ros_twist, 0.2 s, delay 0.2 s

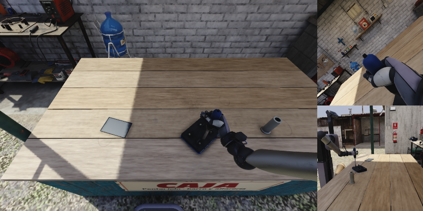R 454 -180 221, 50 87 2, 86 -50 -8, 0, tips 12 40 101, 17 38 103, 4 39 102, -10 41 100. Base. Head 0 50. Camera 127 -2 663, 64 0 -77, 0 -100 0

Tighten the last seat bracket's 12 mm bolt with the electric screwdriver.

twist: {linear: {x: 0.046, y: -0.061, z: 0.000}, angular: {x: 0.00, y: 0.00, z: 0.00}}
gripper: {position: 0.000}
thumb: {thumb_x: 0.000, thumb_y: 0.000, thumb_z: 0.000}
index: {index_x: 0.000, index_y: 0.000, index_z: 0.000}
middle: {middle_x: 0.000, middle_y: 0.000, middle_z: 0.000}
ring: {ring_x: 0.000, ring_y: 0.000, ring_z: 0.000}
cmd_vel: {linear: {x: 0.000, y: 0.000}, angular: {z: 0.00}}
head: {pan: 0.00, tilt: 0.00}
